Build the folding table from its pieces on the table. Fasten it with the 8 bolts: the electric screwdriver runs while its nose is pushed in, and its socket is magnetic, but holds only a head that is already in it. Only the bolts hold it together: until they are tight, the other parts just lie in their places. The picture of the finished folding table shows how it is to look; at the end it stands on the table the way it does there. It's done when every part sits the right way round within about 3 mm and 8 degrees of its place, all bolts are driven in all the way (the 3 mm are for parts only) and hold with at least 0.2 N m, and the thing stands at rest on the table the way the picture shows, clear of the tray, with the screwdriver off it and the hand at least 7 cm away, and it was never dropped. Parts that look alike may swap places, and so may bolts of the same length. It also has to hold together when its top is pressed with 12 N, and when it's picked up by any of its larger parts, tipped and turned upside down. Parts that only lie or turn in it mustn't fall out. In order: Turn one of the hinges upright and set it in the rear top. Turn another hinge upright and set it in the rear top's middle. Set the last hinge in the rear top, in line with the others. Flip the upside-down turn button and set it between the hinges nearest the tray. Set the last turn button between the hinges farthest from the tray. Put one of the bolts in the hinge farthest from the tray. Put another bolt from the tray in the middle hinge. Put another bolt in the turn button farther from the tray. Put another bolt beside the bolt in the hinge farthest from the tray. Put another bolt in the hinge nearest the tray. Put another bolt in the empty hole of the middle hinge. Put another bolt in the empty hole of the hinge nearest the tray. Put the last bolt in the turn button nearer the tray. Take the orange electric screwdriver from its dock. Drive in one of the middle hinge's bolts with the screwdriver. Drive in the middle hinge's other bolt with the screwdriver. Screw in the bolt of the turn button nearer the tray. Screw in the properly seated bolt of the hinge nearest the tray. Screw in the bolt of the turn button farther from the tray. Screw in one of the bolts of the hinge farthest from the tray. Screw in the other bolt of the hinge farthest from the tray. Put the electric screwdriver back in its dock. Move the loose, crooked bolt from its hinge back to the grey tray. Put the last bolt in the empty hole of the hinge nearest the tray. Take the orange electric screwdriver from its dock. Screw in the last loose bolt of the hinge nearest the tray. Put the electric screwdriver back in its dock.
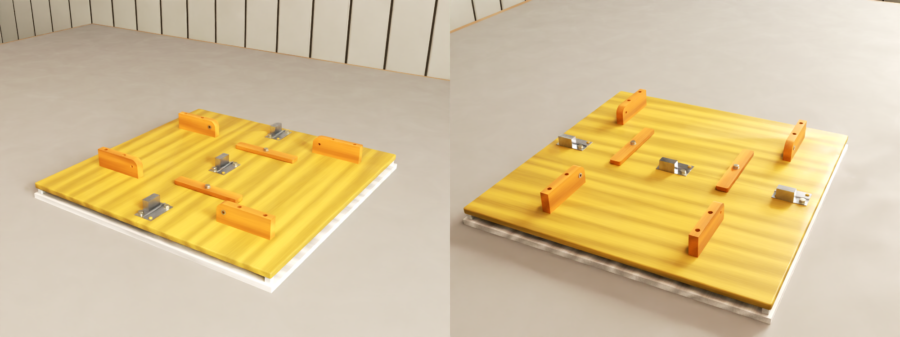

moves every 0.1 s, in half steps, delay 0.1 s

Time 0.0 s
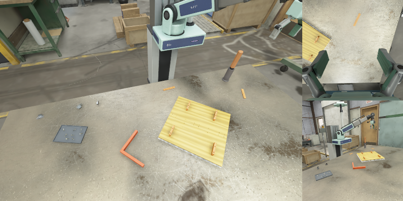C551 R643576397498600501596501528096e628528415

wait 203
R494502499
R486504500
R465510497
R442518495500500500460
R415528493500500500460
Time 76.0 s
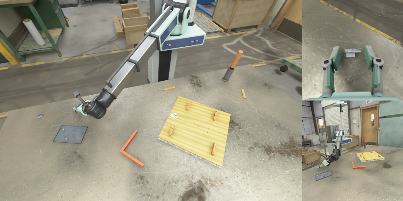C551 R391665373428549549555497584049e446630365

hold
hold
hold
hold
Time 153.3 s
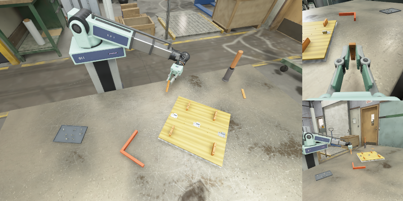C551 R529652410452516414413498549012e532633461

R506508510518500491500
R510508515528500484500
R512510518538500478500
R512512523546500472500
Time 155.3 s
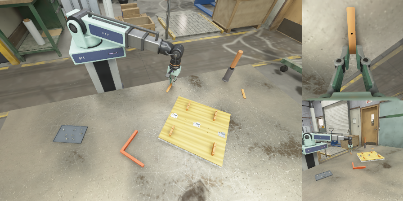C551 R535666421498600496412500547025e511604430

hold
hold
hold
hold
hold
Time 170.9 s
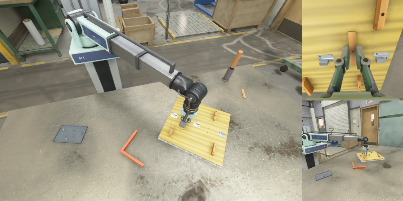C551 R544662342499600501410499544013e525601357

hold
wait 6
R500500500500500500515
R502500499500500500509
hold
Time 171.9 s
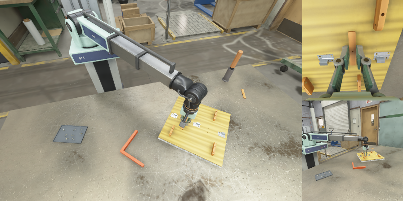C551 R544661342499600501410499544029e524601357

hold
R500500500
hold
hold
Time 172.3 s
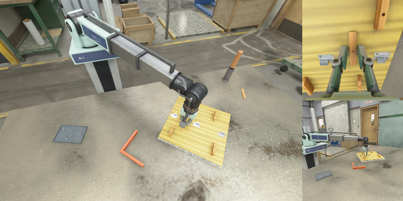C551 R544661342499600501410499544022e525601357

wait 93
R500496500
R500490500
R500484500
R500474500
R500462500
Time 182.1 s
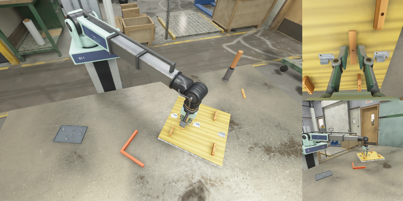C551 R544660342499600501410499544022e525599357

R500450500
R500444500
R500446500
R500452500
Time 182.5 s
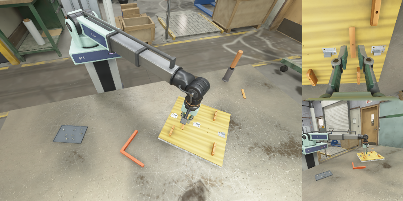C551 R544652342499600501410499544022e525592357

R500464500
hold
hold
hold
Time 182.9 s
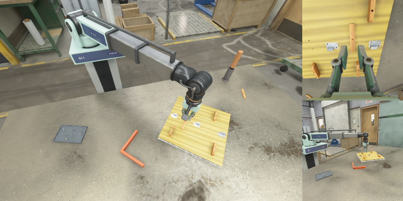C551 R544647342499600501410499544022e524588357

hold
hold
hold
B500507500
B500520500
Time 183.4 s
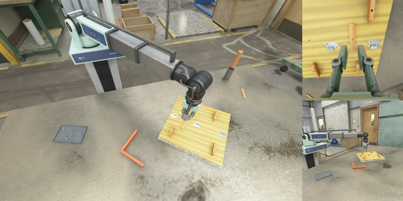C551 R545646342500600501410499544022e525588358

B500536500
B500548500
B500555500
B500554500
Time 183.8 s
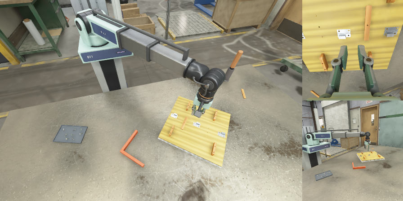C551 R563647347500600501410499544022e543588362

B500547500
B500535499
B500520499
hold
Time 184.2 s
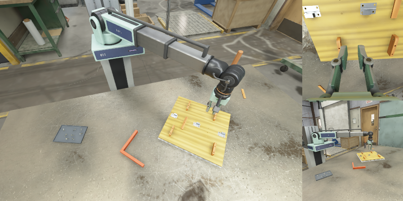C551 R579647351499600501410499544022e559588366

hold
hold
hold
hold
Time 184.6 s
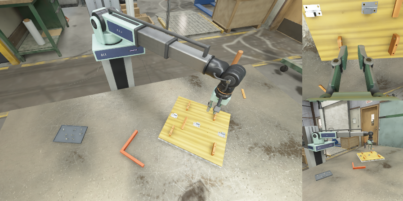C551 R578647351499600501410499544022e558588366

hold
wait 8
R504500502
R512500507500498500500
R527504516
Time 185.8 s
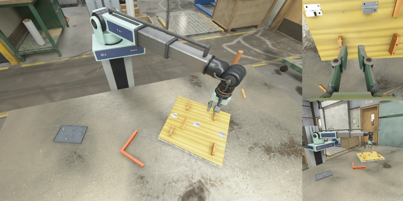C551 R579647351499600501410499544022e559588367

R545506528500496500506
R569510544500492500500
R589514557500490500500
R604516566500488500500
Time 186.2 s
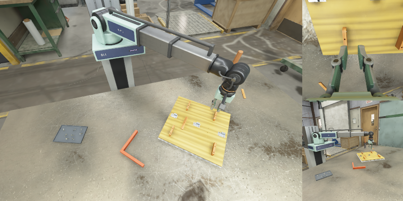C551 R588648357499600501409499541022e568589371

R609516570500488500500
R610516571499488498500
R610518571499488498500
R612518573499488498500
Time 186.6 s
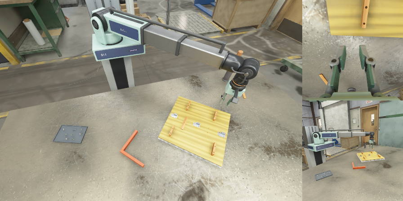C551 R606650368499600500406500534028e584592381

R610518571500488500500
R610518571500488500500
R610516571500488500500
R612516573499488498500
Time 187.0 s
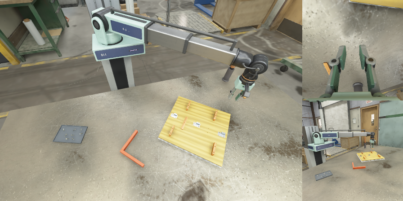C551 R623653380499600500404499528028e601594391

R613516572499488498500
R610518571499488498500
R607520569500488500500
R591522560500490500500
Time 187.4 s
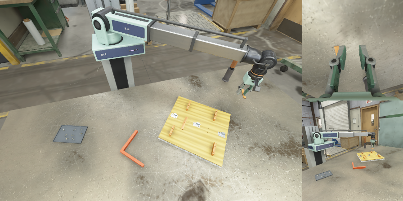C551 R641656391500600499402500521028e617597401

R573524546500492500500
R549526532
R528526518502496499500
R514524510
